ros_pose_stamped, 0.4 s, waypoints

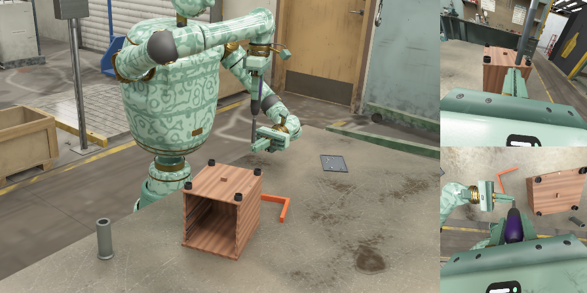R 480 -95 397, 0 0 -100, 34 -94 0, 31. L 480 -86 215, 0 -100 -5, -100 0 0, 2. Base. Camera 1248 -1213 809, -58 71 -40, 77 64 3
right_pose: {position: {x: 0.4798, y: -0.0953, z: 0.3968}, orientation: {x: 0.985, y: 0.172, z: 0.001, w: 0.000}}
right_gripper: {position: 0.0307}
left_pose: {position: {x: 0.4799, y: -0.0857, z: 0.2149}, orientation: {x: 0.512, y: -0.512, z: 0.488, w: 0.487}}
left_gripper: {position: 0.0025}
base: {forward: 0.0000, left: 0.0000, turn_left: 0.000}

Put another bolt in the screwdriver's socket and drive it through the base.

right_pose: {position: {x: 0.4809, y: -0.0931, z: 0.3851}, orientation: {x: 0.985, y: 0.172, z: 0.000, w: -0.001}}
right_gripper: {position: 0.0208}
left_pose: {position: {x: 0.4798, y: -0.0857, z: 0.2150}, orientation: {x: 0.512, y: -0.512, z: 0.489, w: 0.487}}
left_gripper: {position: 0.0049}
